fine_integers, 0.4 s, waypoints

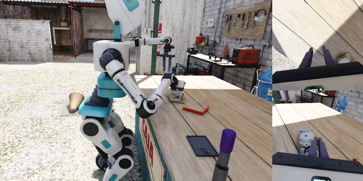R 527 68 96, 53 70 -48, 81 -59 1, 8. L 478 417 166, 5 2 -100, 81 -59 3, 39. Base. Camera 166 -1172 479, 2 95 -31, 100 -2 3
52709,6830,9551,-21120,-10789,-12632,816,47814,41683,16585,27949,14273,794,3888,0,0,0

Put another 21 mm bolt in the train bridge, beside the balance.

52666,7026,8051,-21152,-10771,-12618,5,47815,41697,16575,27942,14270,791,3888,0,4,3
